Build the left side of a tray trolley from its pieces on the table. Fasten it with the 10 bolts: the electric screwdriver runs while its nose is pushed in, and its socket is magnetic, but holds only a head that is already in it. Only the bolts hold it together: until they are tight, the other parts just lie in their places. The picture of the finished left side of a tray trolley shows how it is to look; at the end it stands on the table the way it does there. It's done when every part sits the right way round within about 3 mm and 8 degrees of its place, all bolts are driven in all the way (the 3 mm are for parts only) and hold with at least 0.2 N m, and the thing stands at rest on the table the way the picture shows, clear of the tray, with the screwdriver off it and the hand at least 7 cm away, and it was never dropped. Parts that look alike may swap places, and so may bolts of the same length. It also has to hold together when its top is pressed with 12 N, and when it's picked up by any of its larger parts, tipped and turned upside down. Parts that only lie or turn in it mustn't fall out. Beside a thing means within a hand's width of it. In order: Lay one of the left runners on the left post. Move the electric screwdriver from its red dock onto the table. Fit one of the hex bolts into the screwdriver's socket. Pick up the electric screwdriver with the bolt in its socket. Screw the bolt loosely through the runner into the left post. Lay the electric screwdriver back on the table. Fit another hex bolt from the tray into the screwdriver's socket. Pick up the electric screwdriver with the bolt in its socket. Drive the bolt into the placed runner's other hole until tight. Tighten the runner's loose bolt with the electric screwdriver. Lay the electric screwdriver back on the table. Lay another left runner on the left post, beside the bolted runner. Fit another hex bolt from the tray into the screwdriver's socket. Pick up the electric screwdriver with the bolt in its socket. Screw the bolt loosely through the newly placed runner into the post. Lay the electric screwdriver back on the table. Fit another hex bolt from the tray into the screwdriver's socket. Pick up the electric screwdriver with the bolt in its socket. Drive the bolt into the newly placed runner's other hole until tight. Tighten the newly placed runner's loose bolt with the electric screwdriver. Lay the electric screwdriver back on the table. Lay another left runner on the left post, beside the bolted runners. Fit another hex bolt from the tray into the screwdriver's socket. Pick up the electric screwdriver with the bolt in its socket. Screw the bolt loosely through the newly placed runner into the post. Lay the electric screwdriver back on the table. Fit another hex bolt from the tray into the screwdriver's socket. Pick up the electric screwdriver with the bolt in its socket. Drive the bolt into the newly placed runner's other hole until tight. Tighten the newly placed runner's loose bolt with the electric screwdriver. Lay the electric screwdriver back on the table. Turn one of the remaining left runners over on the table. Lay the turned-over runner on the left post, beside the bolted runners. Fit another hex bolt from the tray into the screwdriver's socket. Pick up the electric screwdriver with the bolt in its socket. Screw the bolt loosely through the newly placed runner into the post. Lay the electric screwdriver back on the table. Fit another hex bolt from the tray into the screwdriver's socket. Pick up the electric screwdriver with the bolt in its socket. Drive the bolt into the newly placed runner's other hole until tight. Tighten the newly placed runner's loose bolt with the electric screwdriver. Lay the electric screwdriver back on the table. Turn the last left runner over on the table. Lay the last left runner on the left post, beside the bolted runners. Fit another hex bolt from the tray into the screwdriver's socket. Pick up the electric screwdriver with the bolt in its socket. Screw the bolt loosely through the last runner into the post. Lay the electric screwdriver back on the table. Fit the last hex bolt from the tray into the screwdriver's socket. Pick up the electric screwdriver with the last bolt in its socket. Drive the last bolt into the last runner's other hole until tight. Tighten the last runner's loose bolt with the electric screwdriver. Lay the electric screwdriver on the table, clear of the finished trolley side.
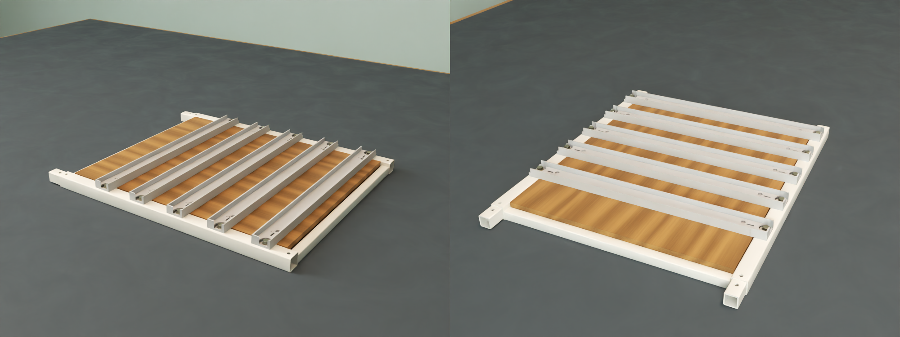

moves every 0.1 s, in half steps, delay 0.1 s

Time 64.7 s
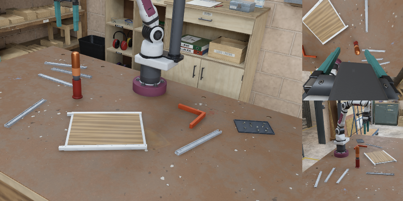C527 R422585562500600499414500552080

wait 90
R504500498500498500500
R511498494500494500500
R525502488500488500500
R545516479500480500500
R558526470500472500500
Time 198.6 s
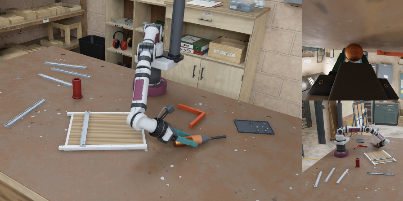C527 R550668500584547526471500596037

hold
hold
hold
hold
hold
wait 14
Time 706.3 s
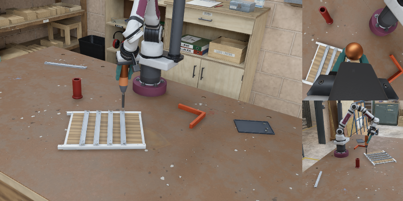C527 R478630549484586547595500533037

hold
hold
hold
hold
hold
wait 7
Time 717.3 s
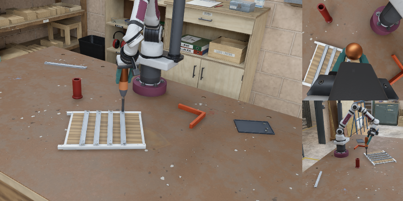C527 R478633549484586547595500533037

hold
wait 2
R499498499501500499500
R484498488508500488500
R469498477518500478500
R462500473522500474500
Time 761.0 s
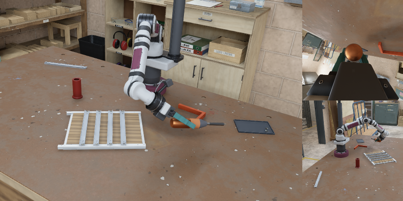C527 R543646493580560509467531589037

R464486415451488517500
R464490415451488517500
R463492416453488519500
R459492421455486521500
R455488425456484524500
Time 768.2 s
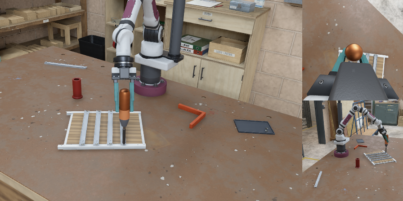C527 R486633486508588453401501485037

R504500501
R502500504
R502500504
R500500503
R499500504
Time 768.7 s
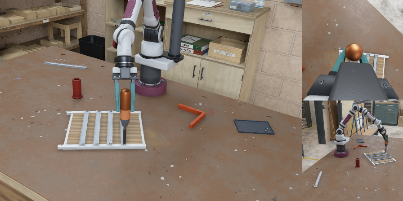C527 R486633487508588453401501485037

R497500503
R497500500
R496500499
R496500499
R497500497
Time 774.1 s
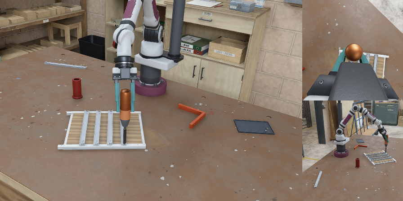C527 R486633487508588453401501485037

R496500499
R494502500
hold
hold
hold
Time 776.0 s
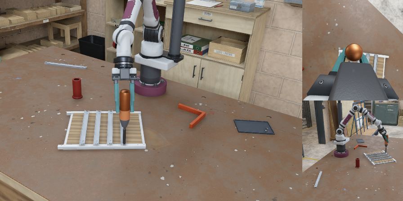C527 R486633487508588453401501484037

R500506500
R500506500
hold
R500506500
R500508500
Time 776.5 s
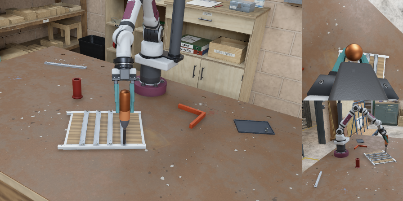C527 R486634487508588453401501484037

hold
hold
hold
hold
R500508500
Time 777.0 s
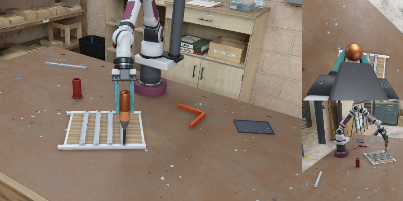C527 R486634487508588453401501484037

hold
hold
hold
hold
hold
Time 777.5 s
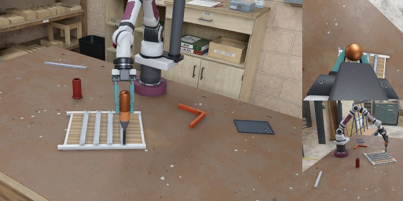C527 R486634487508588453401501484037

R500508500
hold
hold
hold
hold
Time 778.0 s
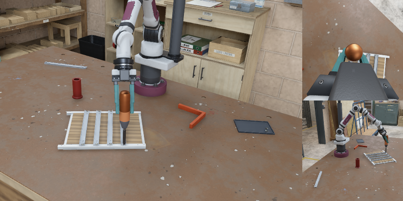C527 R486635487508588453401501484037

hold
R500508500
hold
hold
hold
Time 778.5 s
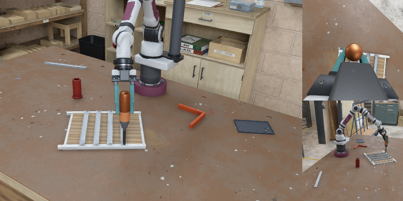C527 R486635487508588453401501484037

hold
hold
hold
hold
hold
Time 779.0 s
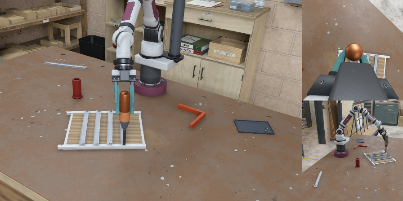C527 R486635486508588453401501484037

hold
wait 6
R500500500
R499494501
R495494506497500497500
R486498512493500490500
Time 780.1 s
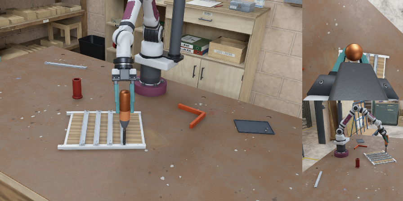C527 R485634487510587451401502484037

R484500515491500486500
R481500518492500488500
R481502518492500488500
R481502518492500488500
R484502518492500488500
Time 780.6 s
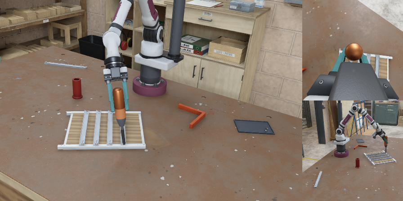C527 R481634490522578442402514483037

R484504518494500489500
R485504519494500489500
R485506519495500487500
R484506518494500486500
R484506518494500486500
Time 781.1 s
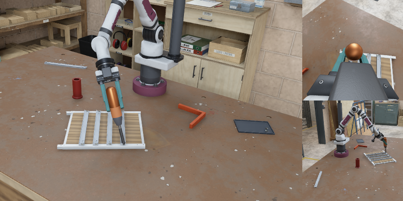C527 R476635494531568434405525481037

R491502513497498492500
R496494507
hold
hold
hold
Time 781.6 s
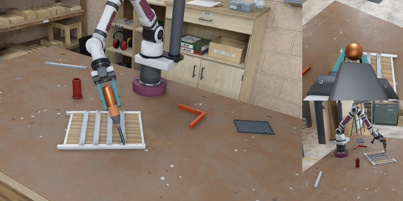C527 R475635495534566433406528480037

hold
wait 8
R500492500
R500484500
R498476511500496506500
R491474530502488513500
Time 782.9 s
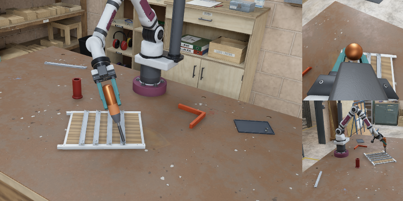C527 R475632496533567434406526479037

R485476546505480518500
R479480555508472524500
R484484567509466525500
R502488583508464524500
R513490594508464521500
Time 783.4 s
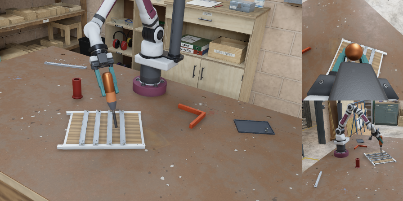C527 R472627513534578447410509457037

R519490597509464519500
R523490595509464517500
R526490595509466514500
R526492590509468511500
R523496578506472508500
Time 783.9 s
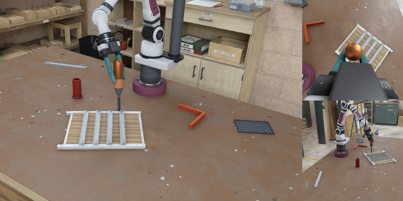C527 R478625538535586463427500432037

R516506559506480505500
R510518534504488501500
R505522515503494500500
R502518507
R499508501
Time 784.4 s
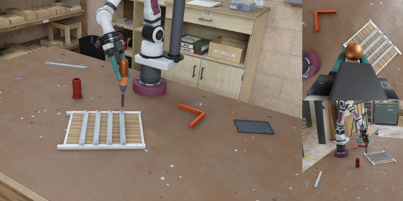C527 R480629547536588469434500425037

R500502500
hold
hold
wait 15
R499502499
R499506499
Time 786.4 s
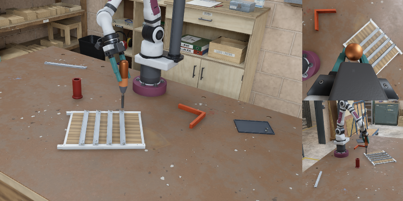C527 R480630547536588469434501425037

R500508497
R500510497
R500508500
R499508501
hold
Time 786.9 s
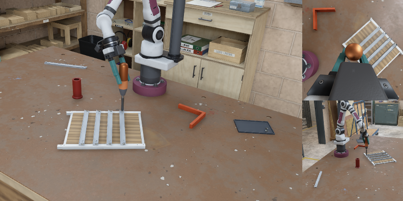C527 R480633546536588469434500425037

R500502503
hold
R500502500
R500500497
hold
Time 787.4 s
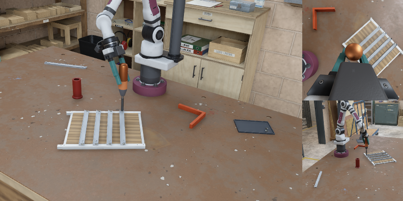C527 R480633546536588469434501425037

R501500499
R503500500
hold
R503500503
R502500504
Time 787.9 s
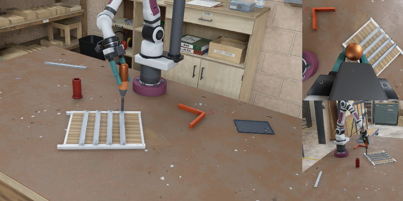C527 R481633546536588469434500425037

R499500504
R496500502
R496500499
R497500497
R498500496
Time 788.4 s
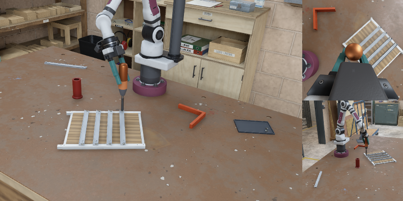C527 R480633547537588469434501425037

hold
R501500496
R503500497499500501500
R504500498
R504500501
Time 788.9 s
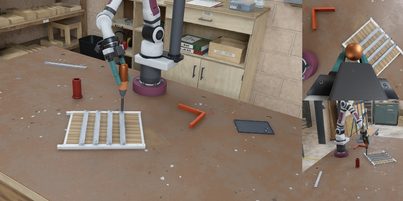C527 R480633546536588469434500425037

R503500503
R502500504
R502500504
R500500503
R496500502
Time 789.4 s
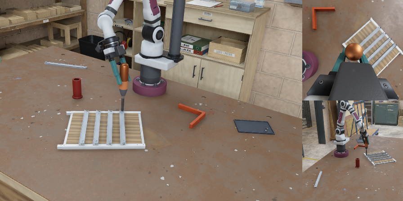C527 R481633547535588468434499425037

hold
hold
hold
hold
hold
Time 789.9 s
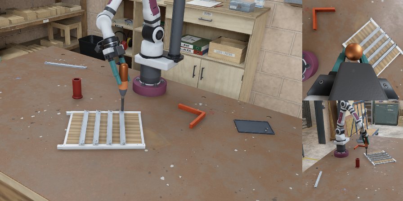C527 R480633547537587468434500425037

hold
hold
hold
R500502497
R501504496
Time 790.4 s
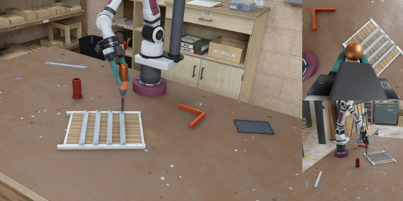C527 R480633546536588469434500425037

R500504497
R500504500
R500504500
R500504500
R499504499
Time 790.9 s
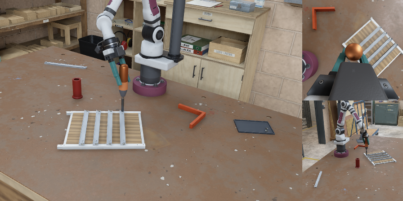C527 R480634546536588469434500425037

hold
R500504500
hold
R500504500
R499506499
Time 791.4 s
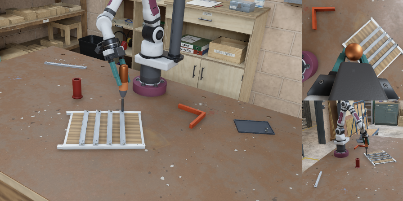C527 R480634546536588469434501425037

hold
hold
hold
R500504500
R500506500
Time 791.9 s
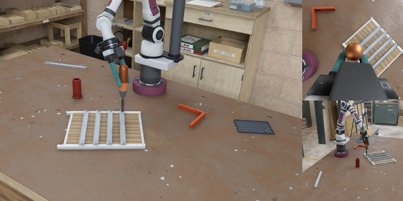C527 R480634546536588469434501425037

hold
hold
hold
R500506500
hold
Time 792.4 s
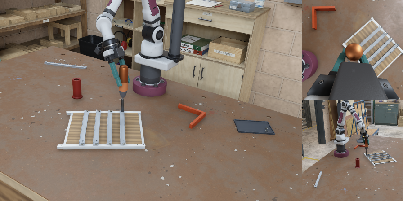C527 R480635546537588469435501424037

hold
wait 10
R499502499
R500496500
R497494492507500498500
R488498472520500494500
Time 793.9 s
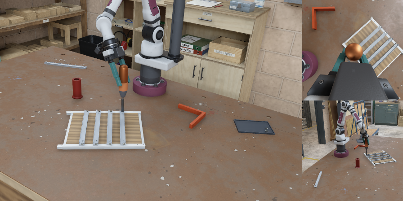C527 R480634546537588469434501425037

R483502460528500488500
R481506455529500486500
R480506457529502486500
R482510458526502486500
R485506467521502489500
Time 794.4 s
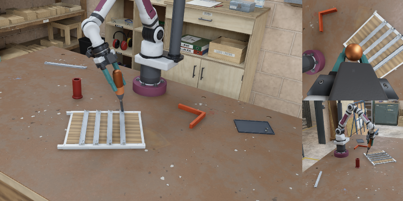C527 R476635536548588498437533429037

R492498482
R498492493
hold
hold
hold
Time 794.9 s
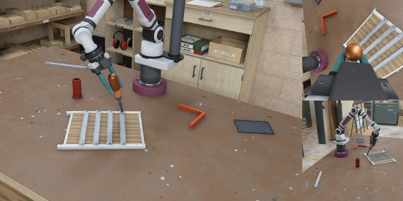C527 R475635533551586503438539432037

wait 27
R500492500
R500484500501502499500
R514484494506508497500
R538496486513518495500
R556510478520528494500
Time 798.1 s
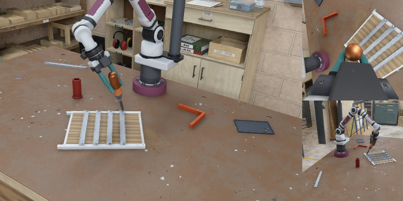C527 R477633532552585503435541436037

R567522475525536491500
R573528472529540489500
R570528472532542489500
R568526473534540490500
R567526475535540489500
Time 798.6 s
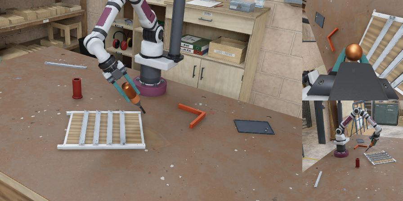C527 R495640525560580505424559474037

R564524475538540489500
R564522475539538490500
R563522477544536491500
R561522478544536491500
R561522478545536493500
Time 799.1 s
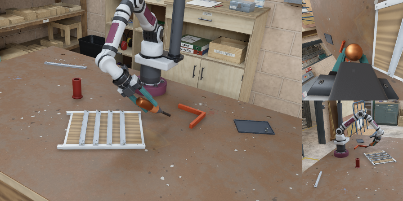C527 R512647518569571511429566524037

R560520479546532494500
R560520479548530495500
R561520478548530495500
R563520477549528497500
R563518477550526500500
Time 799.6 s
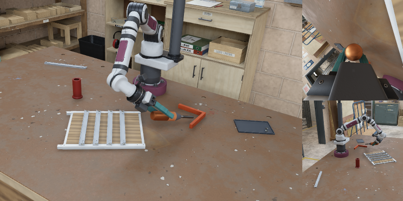C527 R529653512577561520444548568037

R563520477548524501500
R563522477548522501500
R559526478544518500500
R552528480537514502500
R539532484528512502500
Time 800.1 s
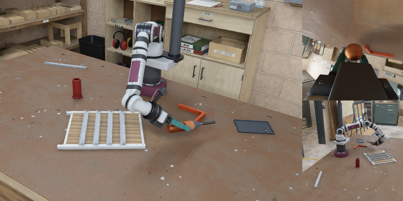C527 R545660507580551530458511590037

R522536491517508502500
R510532495508504500500
R504520498
R500512500500502500500
hold
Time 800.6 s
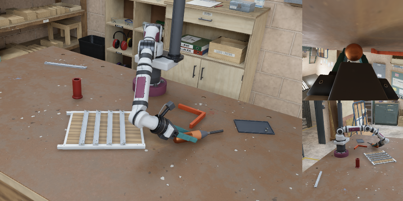C527 R550667505581548533462500593037

hold
R500500500
R500502500500500500517
hold
hold
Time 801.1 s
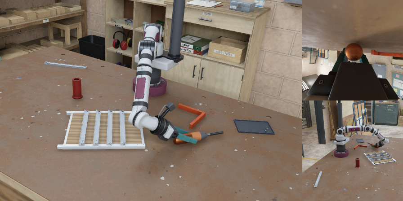C527 R550668505581549532463500593052

hold
hold
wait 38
R500498500
R500490500
R499480499
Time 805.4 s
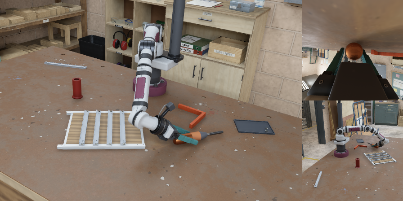C527 R549667505581549532463501593054

R487464496
R473452491497502500500
R444460484490508502500
R411476478486510503500
R397488478486512503500
